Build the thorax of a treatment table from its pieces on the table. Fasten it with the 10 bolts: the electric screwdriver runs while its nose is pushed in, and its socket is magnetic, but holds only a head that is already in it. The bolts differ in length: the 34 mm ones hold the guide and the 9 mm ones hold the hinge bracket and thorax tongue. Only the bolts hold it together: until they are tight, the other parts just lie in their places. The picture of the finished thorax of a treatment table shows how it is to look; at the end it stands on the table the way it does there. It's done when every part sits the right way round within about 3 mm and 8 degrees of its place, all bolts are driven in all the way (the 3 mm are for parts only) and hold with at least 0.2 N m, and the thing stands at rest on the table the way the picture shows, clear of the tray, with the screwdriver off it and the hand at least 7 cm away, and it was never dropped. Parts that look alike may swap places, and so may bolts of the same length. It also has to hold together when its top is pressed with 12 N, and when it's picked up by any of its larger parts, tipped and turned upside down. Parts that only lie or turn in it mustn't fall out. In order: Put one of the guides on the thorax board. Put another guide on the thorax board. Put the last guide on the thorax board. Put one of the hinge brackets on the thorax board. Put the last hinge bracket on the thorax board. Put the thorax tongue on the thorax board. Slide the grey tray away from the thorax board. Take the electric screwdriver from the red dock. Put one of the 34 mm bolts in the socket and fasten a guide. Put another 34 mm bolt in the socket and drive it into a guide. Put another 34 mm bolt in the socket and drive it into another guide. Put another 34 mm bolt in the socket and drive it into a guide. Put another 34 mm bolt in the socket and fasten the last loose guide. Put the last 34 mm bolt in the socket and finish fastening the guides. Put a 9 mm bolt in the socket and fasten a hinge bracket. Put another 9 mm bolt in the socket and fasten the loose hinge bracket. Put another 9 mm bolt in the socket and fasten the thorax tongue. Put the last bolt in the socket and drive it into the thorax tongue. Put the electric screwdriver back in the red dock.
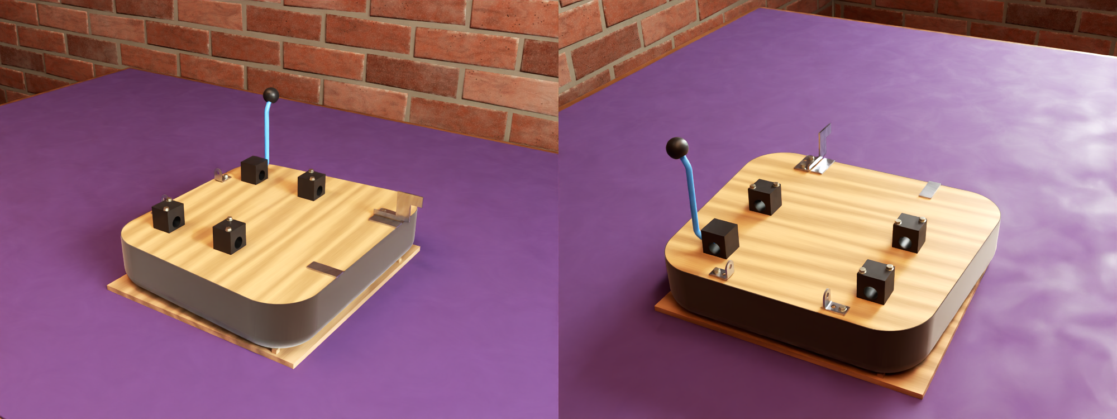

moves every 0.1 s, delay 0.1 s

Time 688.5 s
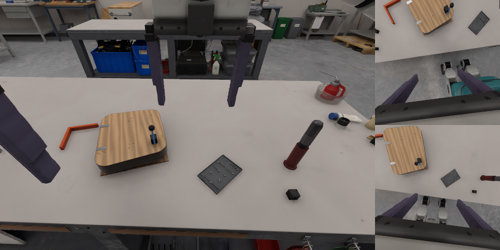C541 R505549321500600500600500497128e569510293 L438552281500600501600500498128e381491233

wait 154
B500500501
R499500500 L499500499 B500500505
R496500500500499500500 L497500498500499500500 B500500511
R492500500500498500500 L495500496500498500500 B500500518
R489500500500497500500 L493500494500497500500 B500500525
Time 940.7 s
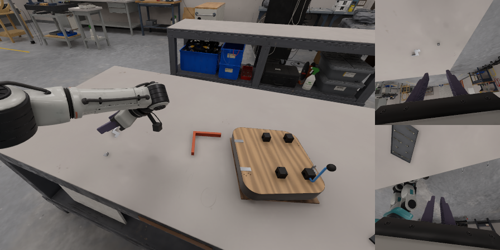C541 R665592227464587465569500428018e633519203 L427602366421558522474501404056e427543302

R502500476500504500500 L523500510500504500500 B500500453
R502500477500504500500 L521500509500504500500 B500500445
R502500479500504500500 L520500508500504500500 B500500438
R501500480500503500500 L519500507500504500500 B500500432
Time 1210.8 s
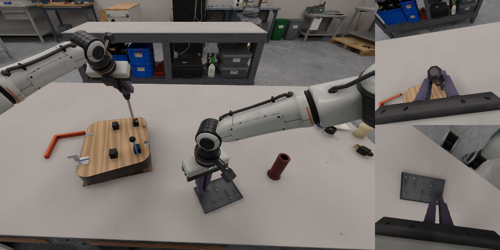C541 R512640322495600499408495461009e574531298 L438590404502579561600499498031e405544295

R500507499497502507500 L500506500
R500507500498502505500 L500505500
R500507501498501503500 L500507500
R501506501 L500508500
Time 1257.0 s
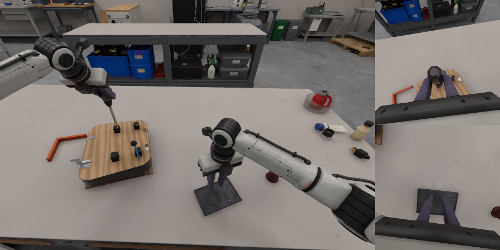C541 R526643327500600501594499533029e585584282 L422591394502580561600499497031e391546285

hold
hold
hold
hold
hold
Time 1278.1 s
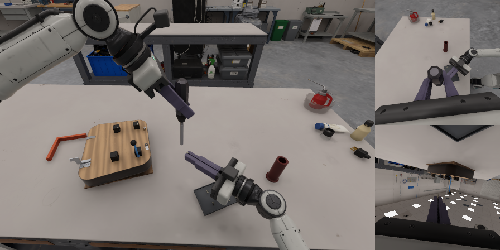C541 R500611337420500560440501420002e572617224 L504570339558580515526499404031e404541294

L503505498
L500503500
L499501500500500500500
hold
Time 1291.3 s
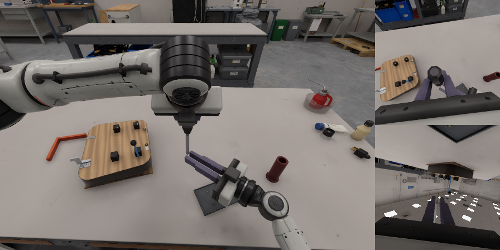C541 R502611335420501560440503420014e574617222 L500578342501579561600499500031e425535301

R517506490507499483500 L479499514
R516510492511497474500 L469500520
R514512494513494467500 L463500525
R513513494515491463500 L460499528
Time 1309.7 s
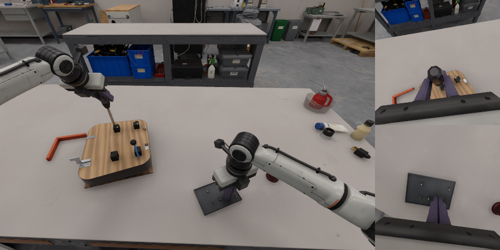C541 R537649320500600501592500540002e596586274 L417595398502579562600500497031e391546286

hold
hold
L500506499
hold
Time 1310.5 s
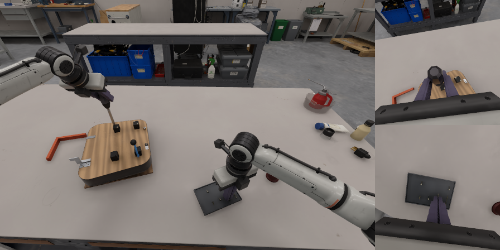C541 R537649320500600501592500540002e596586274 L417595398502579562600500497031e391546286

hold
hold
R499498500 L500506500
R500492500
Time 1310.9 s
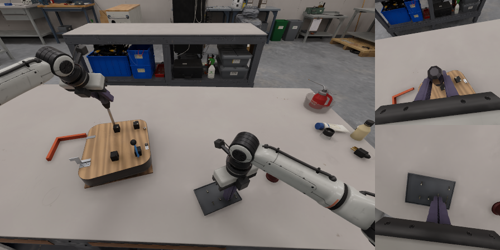C541 R537649320500600501592500540002e596586274 L417596398502579561600500497031e391546286

R500486501 L499506500
R500481501500501501500
R498478501501502501500
R496481502502506503500 L500506499
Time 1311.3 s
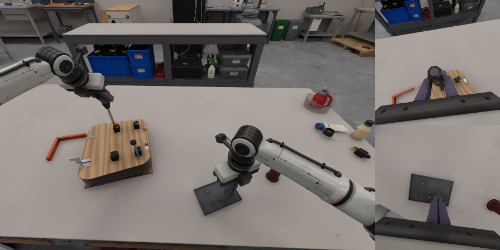C541 R537641320499600502592500539002e597584275 L417596398502579561600499497031e392546286

R494487503503511505500
R493491503503514507500
R492494504504515508500
R491496505504515509500
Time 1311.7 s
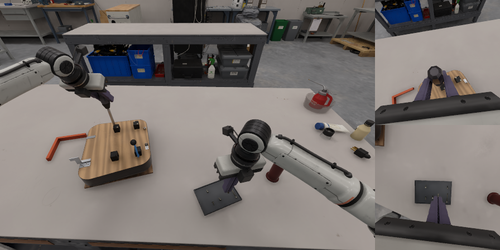C541 R533636322490599508598508520002e599586273 L417596398502579561600500497031e391546286

R491496504503515510500
R492496505503516510500
R492496505503516510500 L499506500
R491496504502515510500
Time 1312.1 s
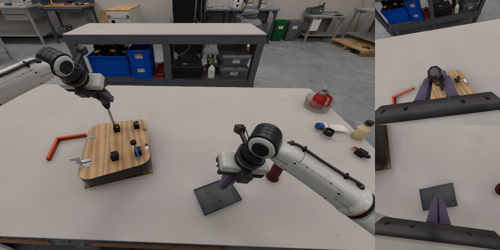C541 R530634323478596517597523497002e601589267 L417596398502579561600499497031e392546286

R491496504502515510500
R491496504502515511500
R492496504501514512500 L499505499
R492495504500514512500e504505487
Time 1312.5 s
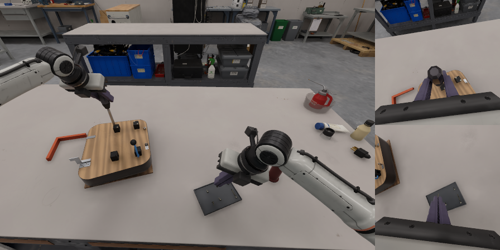C541 R526632325467591525589539476002e602593261 L417596398502579561600499497031e391546286

R492495505500514512500 L500506499
R492495505500514512500
R492495505499514512500
R491495505499513513500 L499506500
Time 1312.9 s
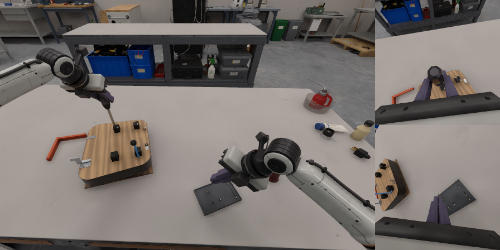C541 R522630327457584533573554457002e603596256 L417596398502579561600500497031e391547286

R491494505499513514500
R492494505498513514500
R492495504497512514500
R492495504497512514500
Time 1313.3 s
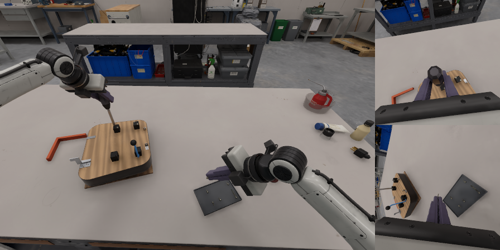C541 R518627329447575540550566443002e602601249 L417597398502579561600499497031e392547286

R492495505497512514500 L500506499
R491494505497511514500
R491494504497510515500
R492494503496510515500
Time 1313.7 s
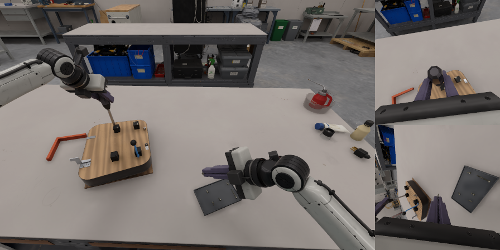C541 R515625330439564546524571433002e599605242 L417597398502579561600500497031e392547286

R492494503496510515500
R492494504496509515500
R491494504495509516500 L500506500
R491494504495508516500
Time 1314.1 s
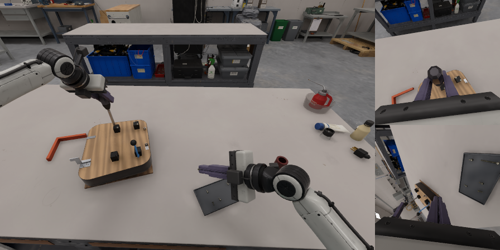C541 R511622332432552551496568426002e594609236 L417597398502579561600500497031e392547286

R492494504495508516500
R493494504495507515500
R494494504495506514500
R495497502496504510500 L501506499499500500500
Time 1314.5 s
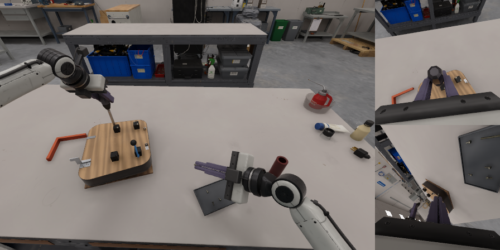C541 R508619333427540555473558423002e589612231 L417597398502579561600499498031e392547286

R497499502498502506500
R498499501499501503500
L500505499
R500500500
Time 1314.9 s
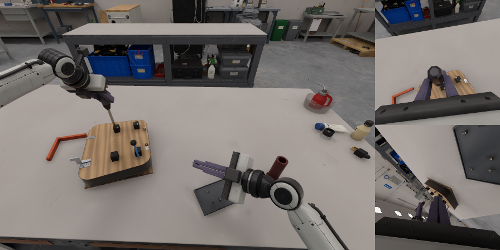C541 R507618334426536556468555422002e587613230 L417597398502579561600500498031e392547286

hold
hold
hold
hold
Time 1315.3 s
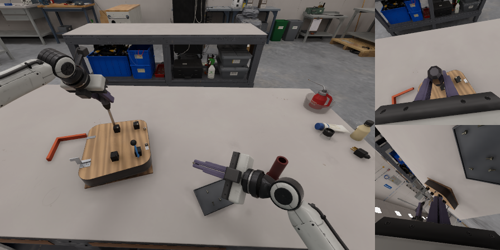C541 R507618334426537556469555422002e587613230 L417597398502579561600500497031e392547286

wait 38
R499500501499500501500 L500501499
R499500501499501502500 L500495499
R498498502498502506500 L502490498
R496495502496503511500 L504483496499502500500
R495494502495504514500 L512480490497505501500
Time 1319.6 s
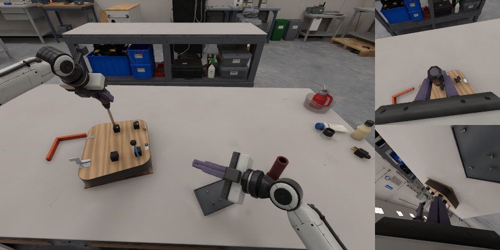C541 R506618334424533556463550422002e586614229 L418594398502580561600500497031e392545286

R494495502494505516500 L521484485497509501500
R494494502493504517500 L530486480496513501500
R493493502493504517500 L536485476496515502500
R494493503494503517500 L540486474496516502500
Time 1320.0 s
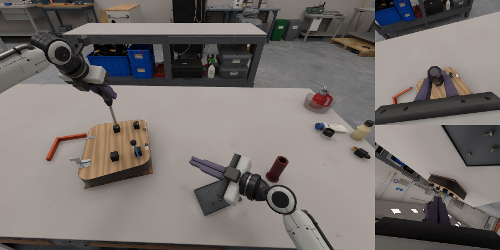C541 R503615335421520559448531420002e580616226 L428587390510583555598501481031e391542285

R495494503494502517500 L540489472496516501500
R494493503494502516500 L540490472496517500500e501493501
R494493503494501515500 L541490474496518500500
R496495502495500511500 L541490474497518500500
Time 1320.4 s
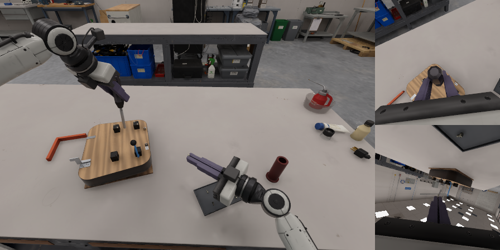C541 R501612337420505560440509420002e574617224 L446583378521586547590501457031e392540286

R498498501497500506500 L540490474498517500500
R498499500499500503500 L539488473499517499500
L540488473499518498500
L540488473499518498500e507496505
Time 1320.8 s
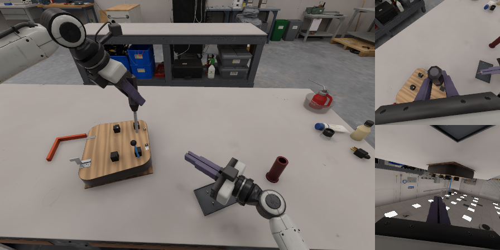C541 R500611337420500560440500420002e572617224 L464578366533587537576499434031e394540288

R500500500 L540488472500517498500
L539488472501517497500
L538489472501517497500
L538489472501517496500
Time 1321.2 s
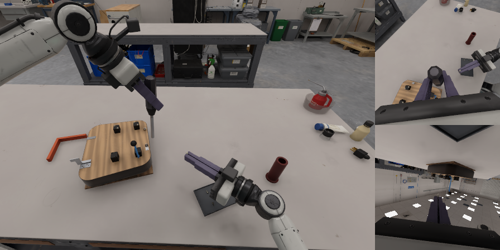C541 R500612337420500560440500420002e572617224 L482574354544585527555498417031e398540290

L538489472502517496500e509499505
L536490474503516496500
L533492477503514496500
L526498482502511496500
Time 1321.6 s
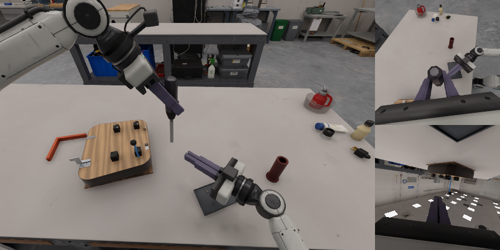C541 R500611337420500560440500420002e572617224 L498569342555582518533499406031e402539293

L516505489501507497500
L508508495
L503506498500501500500
L501502499
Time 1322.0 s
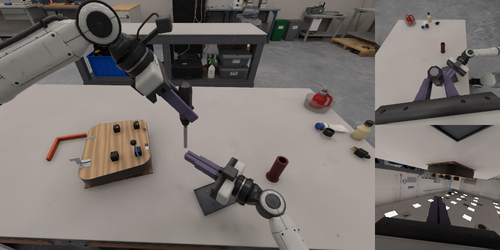C541 R500611337420500560440500420002e572617224 L505571338559580514524499403031e403542294

hold
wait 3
R500500500500500500509
hold
hold
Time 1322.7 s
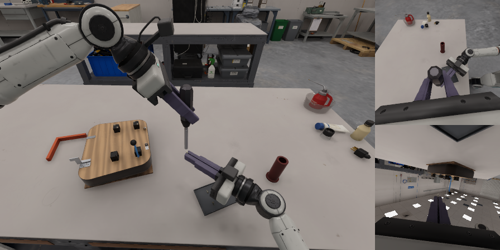C541 R500611337420500560440500420002e572617224 L505572338559580514524499403031e404542294

hold
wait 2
R500499500500500500509 L500500500
hold
hold
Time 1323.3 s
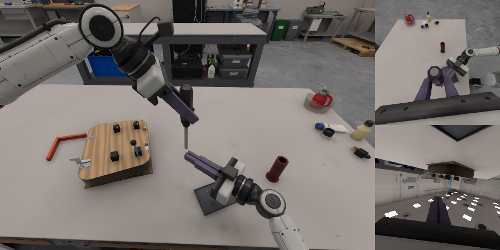C541 R500610337420500560440500420002e572617225 L505572338559580514524499403031e404542294

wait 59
L500500500
L500505501
L501510502
L501510502
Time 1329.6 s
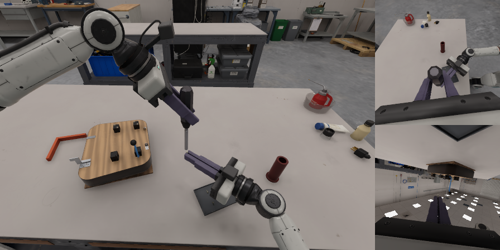C541 R500610337420500560440500420002e572617225 L505574339559580513524499403031e404543294

L501507501
L500505500
L499503500
hold
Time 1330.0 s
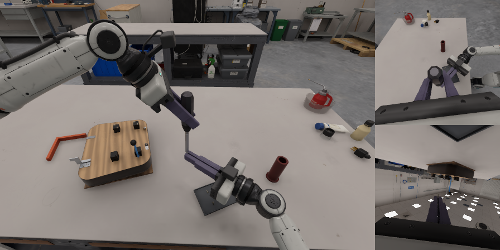C541 R500611337420501560440500420003e572617225 L505577339559580514524499403031e403545294

L499501499
L500501498
L501501498500500500500
hold
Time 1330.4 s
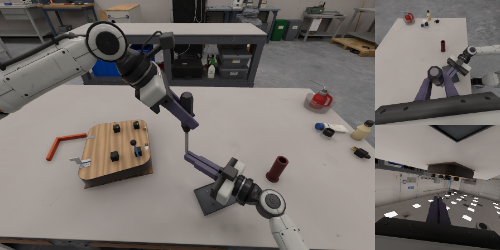C541 R500611337420501560440500420003e572617225 L505577339559580514524499403031e403545294

L502501499
L502501500
L501500501
L500500501
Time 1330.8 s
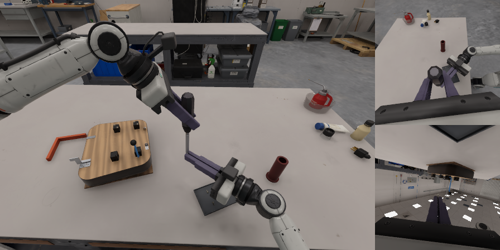C541 R500611337420501560440500420003e572617224 L506577339559580514524499403031e404545294

L499500501500499499500
L499501502500492499500
L499502502501485500500
L500501502501483500500e496493498
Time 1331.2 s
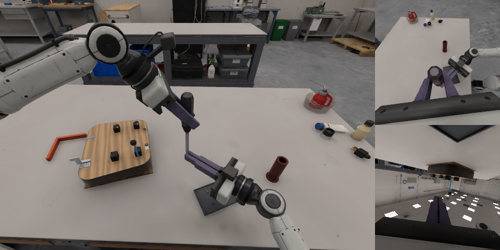C541 R500611337420501560440500420003e572617225 L505577339557580521535499406031e402544293

L500501503500482500500
L499501503500482500500
L499501503500482500500
L498500502500482500500
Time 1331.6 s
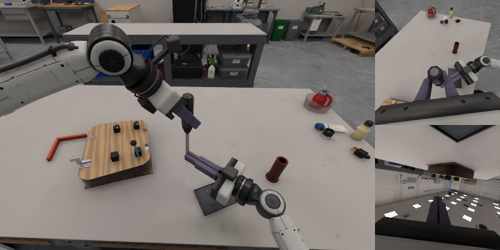C541 R500611337420501560440500420002e572617225 L505578341549580536560499420031e403542293

L498501502501482499500
L498501502501482499500
L498501502500483500500
L498501502500483500500e512492506
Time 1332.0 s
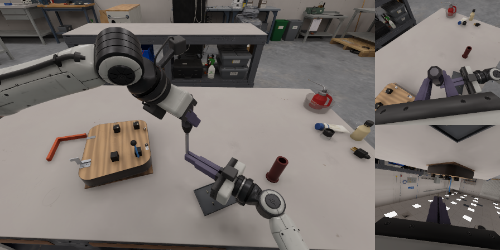C541 R500611337420501560440500420002e572617225 L504578342537579548579500439031e407540295

Re502501500 L498500502500482500500
L498500501500482500500e516494507
Re501503500 L498501501500482500500
L498500501500482499500
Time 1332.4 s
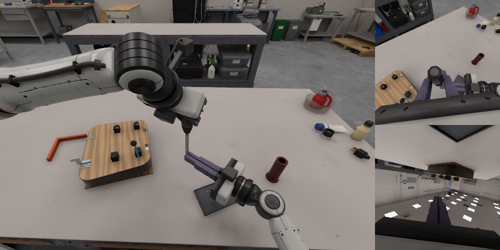C541 R500611337420500560440500420002e573617225 L502578342522579557593500463031e414537298

L497502501500482499500e518495506
Re499500500 L497500500500482499500
L498501500500482500500e521495505
L498501500500482500500
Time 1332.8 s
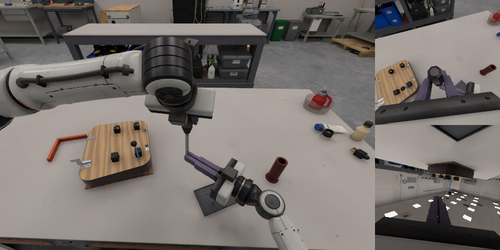C541 R500611337420501560440500420002e573617224 L501577342506579561600500491031e423534301

L498498500500484499500
L499499499500494499500
L501499500500504499500
hold
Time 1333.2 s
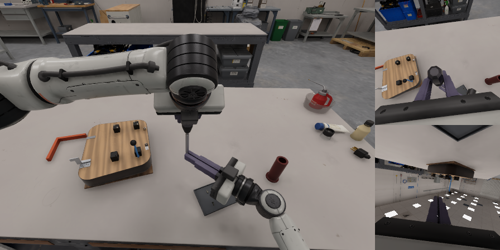C541 R500611337420500560440500420003e573617225 L500577342500579561600500501031e426534302

L501499499500502500500
L501499499
hold
L500499500499500499500
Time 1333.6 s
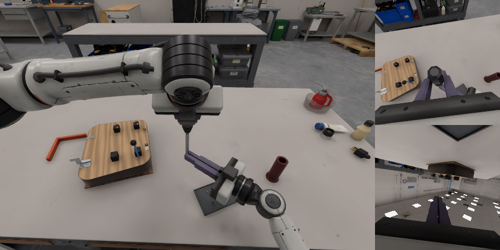C541 R500611337420500560440500420002e573617225 L500577342500579561600500500031e426534302

hold
hold
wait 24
R500501500500500500514
R500501500500500500512
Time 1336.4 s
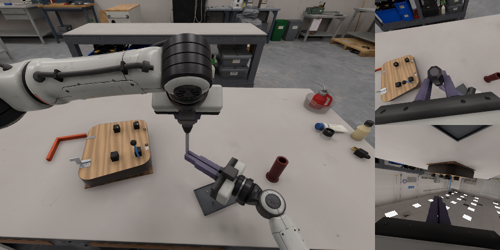C541 R500611337420500560440500420002e572617224 L501577343501579561600500500031e426534302

hold
hold
hold
hold
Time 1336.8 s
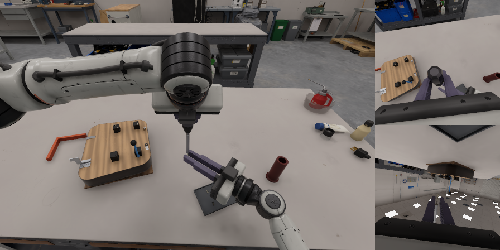C541 R500611337420500560440500420014e572617224 L501577342501579561600499500031e426534302

hold
R502499498
R504499496
R509500493501500497500 L498496500
R514501490502500494500 L497492501
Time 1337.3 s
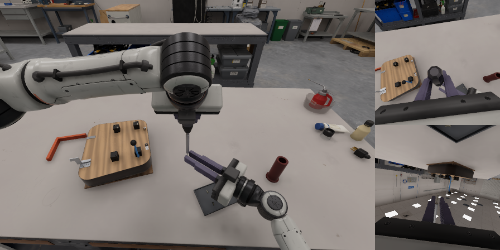C541 R502611336420501560440502420014e574617223 L500577342501579561600499500031e426534301

R517504490505499487500 L493481501
R518508491509498478500 L488469501
R518511492512496470500 L484462501
R517513494514493465500 L481461503e486480493
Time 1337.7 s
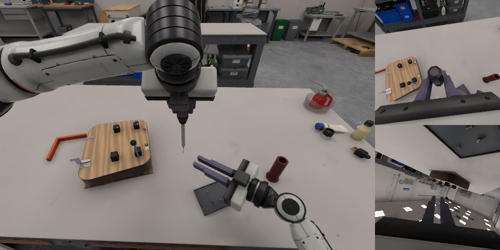C541 R510614331421519559448530420014e586614222 L495565343501579561600499499031e422529300

R516513495515489462500 L476468505
R516513495515486461509 L470476506
R517514495513483461500 L465484507
R518514496512480462515 L461491507
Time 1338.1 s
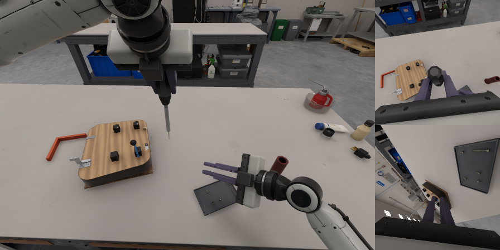C541 R517620329431551551495567426024e600607232 L483554346501579561600499499031e412524296

R519513496510477464500 L459497507500501500500
R519513495508475465500 L457499507e464506482
R519513495507472466500 L455500507
R520512495505470468500 L455501508500500501500
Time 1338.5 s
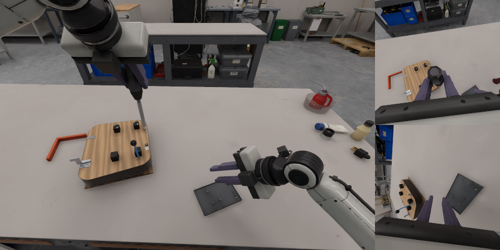C541 R526627327450578538557562447029e607597249 L463554349502579561600499498031e396528288

R521511495502468470500 L456503509
R521510495500466471500 L457505508
R521510493498465473500 L462511506
R521510492495464475500 L468518504
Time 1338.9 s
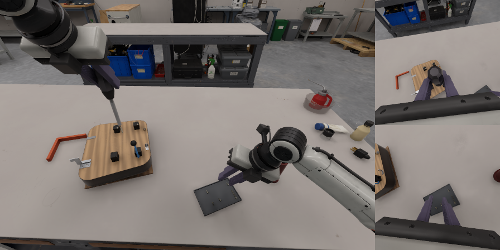C541 R536632325475595519596527489029e606587264 L445557352502580561600499498031e384533278

R519509493493466478500 L475527504
R517507494492469482500 L480535504e484513481
R512505495494477488500 L485537503
R507503497496487493500 L489532502
